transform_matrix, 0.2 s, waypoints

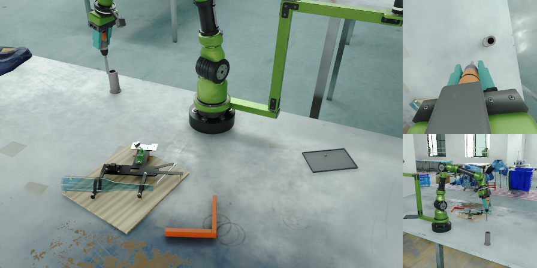R 53 -406 258, -4 -30 -95, -99 13 -1, 35. Camera 1054 430 787, -73 -33 -60, -41 91 0
matrix: -0.130 -0.991 -0.035 0.053 -0.943 0.134 -0.305 -0.406 0.307 -0.006 -0.952 0.258; gripper: 0.035

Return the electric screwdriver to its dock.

matrix: -0.111 -0.993 -0.026 0.009 -0.945 0.114 -0.308 -0.432 0.309 -0.010 -0.951 0.254; gripper: 0.000
